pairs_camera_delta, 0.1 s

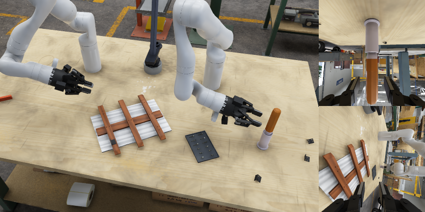R -312 -81 1242, 91 29 30, 41 -67 -61, 30. L 384 47 1156, 93 38 -1, 29 -68 67, 50. Camera 1014, 0 -70 -71

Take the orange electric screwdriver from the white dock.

R: position x=+0 y=+0 z=+0 | L: position x=+16 y=+1 z=+3 rotation rx=+0.0 ry=+5.4 rz=+6.1
